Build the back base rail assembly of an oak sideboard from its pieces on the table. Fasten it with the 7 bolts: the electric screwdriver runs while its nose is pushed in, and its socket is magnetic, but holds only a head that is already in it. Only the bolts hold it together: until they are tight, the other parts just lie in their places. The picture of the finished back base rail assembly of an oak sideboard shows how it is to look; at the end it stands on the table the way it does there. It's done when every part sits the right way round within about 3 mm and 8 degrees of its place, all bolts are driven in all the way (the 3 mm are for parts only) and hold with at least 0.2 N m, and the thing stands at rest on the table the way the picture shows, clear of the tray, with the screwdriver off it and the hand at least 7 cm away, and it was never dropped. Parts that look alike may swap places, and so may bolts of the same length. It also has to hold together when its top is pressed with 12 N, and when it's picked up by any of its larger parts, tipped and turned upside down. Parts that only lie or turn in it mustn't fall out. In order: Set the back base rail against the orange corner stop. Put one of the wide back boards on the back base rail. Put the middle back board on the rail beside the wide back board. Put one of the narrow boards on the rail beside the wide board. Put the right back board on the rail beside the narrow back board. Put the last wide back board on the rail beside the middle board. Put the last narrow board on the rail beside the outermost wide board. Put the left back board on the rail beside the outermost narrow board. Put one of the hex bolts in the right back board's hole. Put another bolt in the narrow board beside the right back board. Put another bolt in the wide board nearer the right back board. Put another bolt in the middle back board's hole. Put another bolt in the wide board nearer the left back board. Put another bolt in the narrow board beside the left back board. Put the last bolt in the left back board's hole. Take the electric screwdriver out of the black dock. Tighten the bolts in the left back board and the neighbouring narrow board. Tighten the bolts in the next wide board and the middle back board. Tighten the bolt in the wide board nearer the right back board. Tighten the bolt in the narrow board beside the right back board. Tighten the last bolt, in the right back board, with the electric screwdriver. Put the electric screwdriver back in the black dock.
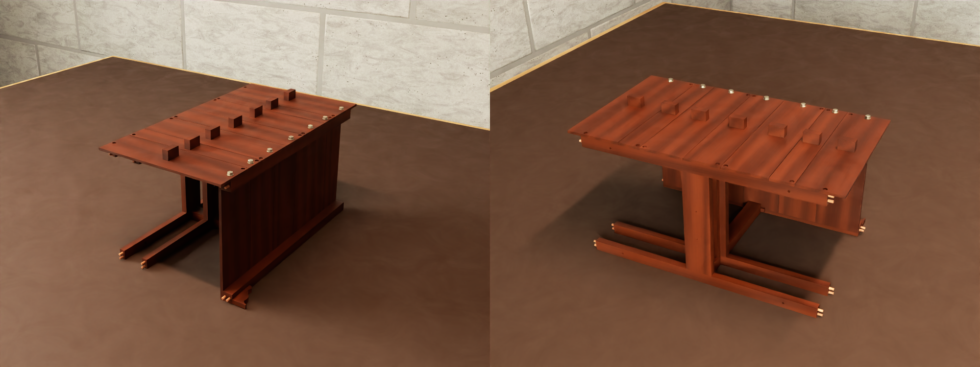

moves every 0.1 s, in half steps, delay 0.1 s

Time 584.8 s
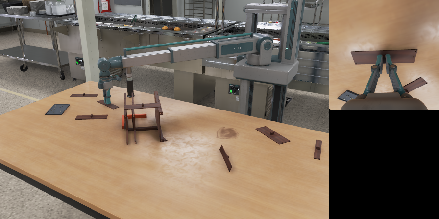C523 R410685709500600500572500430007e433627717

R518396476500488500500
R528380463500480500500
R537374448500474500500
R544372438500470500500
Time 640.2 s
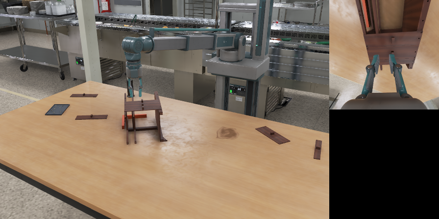C523 R463636614500600499599500511026e479584632

R405498622500504500500
R402504623500506500500
R405512622
R406518622500506500500
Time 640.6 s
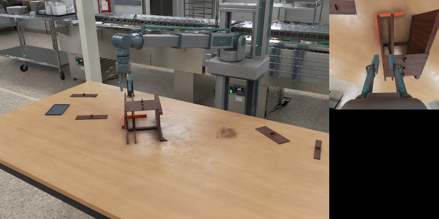C523 R449636633500600499600500508026e467583649

R408522625
R410526625502504501500
R408528625502504501500
R408532623502504501500
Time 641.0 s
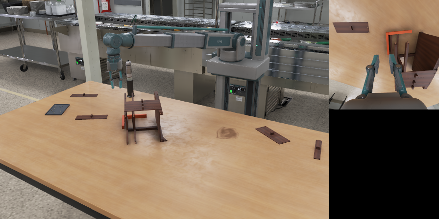C523 R435639651501600499600500506026e454586667

R406534622500504500500
R408538623500506500500
R408538623
R408538623500506500500
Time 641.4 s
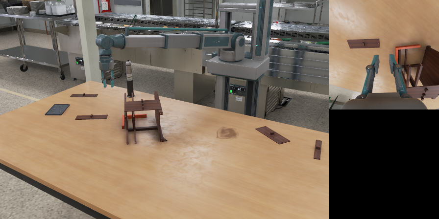C523 R423644668501600499600499504026e442590683

R406536622
R406534624502504501500
R406532624502504501500
R406532624502504501500
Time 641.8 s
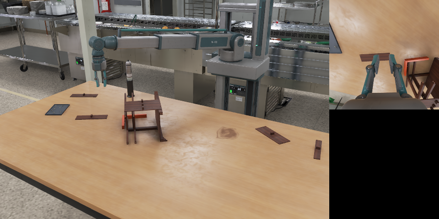C523 R407650689501600499600499501026e429595700

R408534625499506502500
R410534623
R413536622500504500500
R415536623502504501500
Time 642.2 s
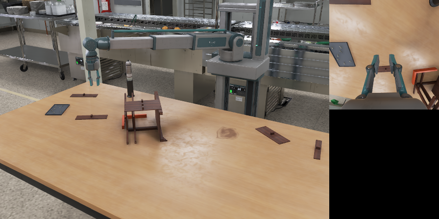C523 R393655707500600499600500499026e416600717

R413538622502504501500
R409538621502506501500
R407536620
R408536618500506500500
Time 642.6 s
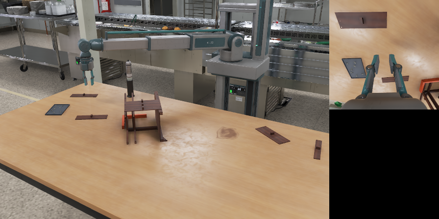C523 R381660723501600500600499497026e404605733

R413542616
R422546606499504502500
R443552579
R467550546
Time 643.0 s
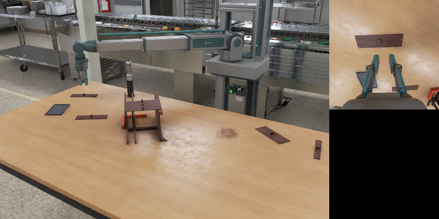C523 R367666741501600499600499494026e391610749

R485538521
R496522507
hold
hold
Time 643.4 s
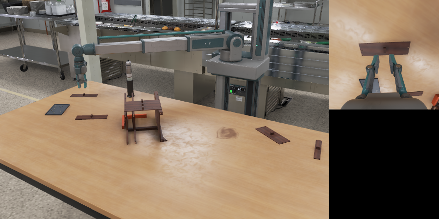C523 R363673747500600499600500494026e387616754

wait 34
R500502500
R500512500
R502526501
R504540499
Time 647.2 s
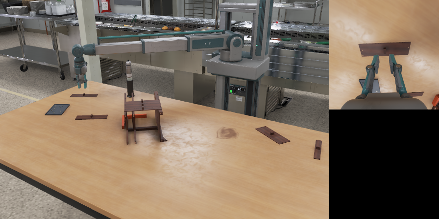C523 R363674747500600500600500494026e387617754

R504548499
R504548499
R502546501
R502536501
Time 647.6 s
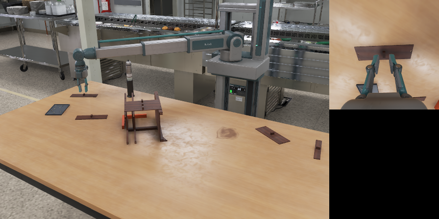C523 R364680747500600500600500494026e388622754

R500528500
R500518500
hold
hold
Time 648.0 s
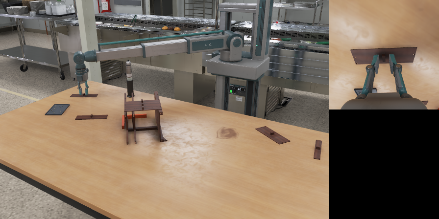C523 R364685747500600500600500494026e388627754

hold
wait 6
R500500500501500498474
hold
hold
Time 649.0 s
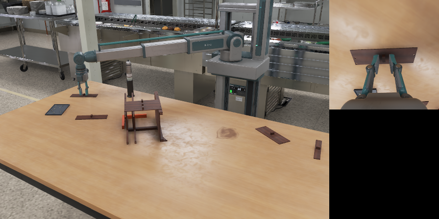C523 R364685747500600500600500494025e388627754

hold
hold
hold
hold
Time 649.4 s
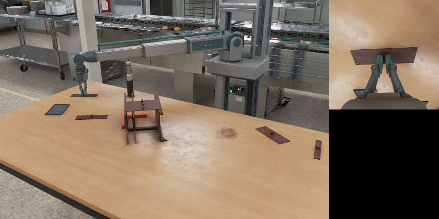C523 R364685747501600500600499494007e387627754

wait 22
R500498500
R500482500
R504462495500502500500
R515438477502512501500
R532424455502524501500
R551420428502540501500
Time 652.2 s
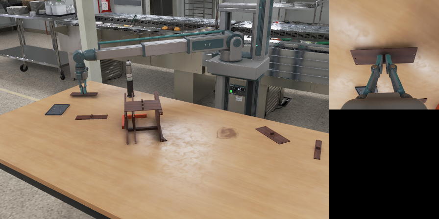C523 R364681746501600500600499492007e388623753

R566424405500552500500
R576430394500560500500
R579432390500564500500
R580434388500566500500
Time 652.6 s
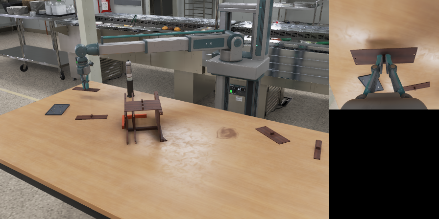C523 R373669734500600500595500469007e397613742

R581432385501566498500
R582430383499566498500
R582430383499566498500
R584430383500566500500
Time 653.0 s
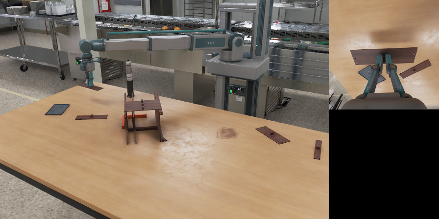C523 R385659717500600501579500439007e408603726

R585430384500566500500
R585434386500566500500
R585436384500566500500
R584438383501566498500
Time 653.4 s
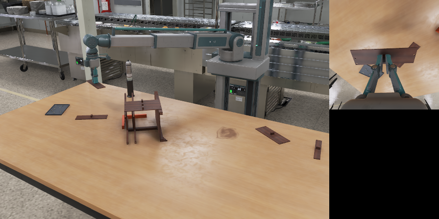C523 R398648699500600500553500415007e420594711

R584442381501566498500
R587448380501568498500
R589456379500568500500
R590466377500566500500
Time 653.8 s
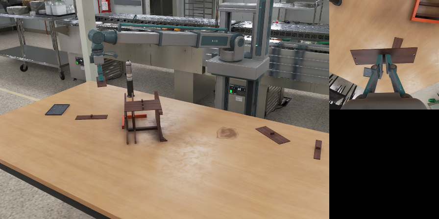C523 R409640683500600500525500403007e431586695

R588472374500566500500
R588476374500566500500
R586480374500566500500
R588488374500566500500
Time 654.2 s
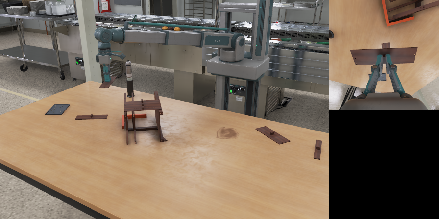C523 R424634662500600501486501401007e443582678

R588494374501566498500
R589500372501566498500
R588504368500566500500
R590506369500566500500
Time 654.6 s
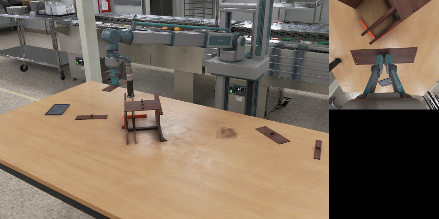C523 R436633646500600501457501410007e455580660

R591508371500566500500
R590508375500568500500
R590508377500568500500
R592508377500566500500
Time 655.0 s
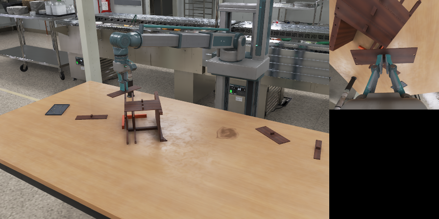C523 R451634623500600501426501433007e467581642

R592508375500566500500
R590508377500564500500
R585512379500562500500
R570526400500550500500
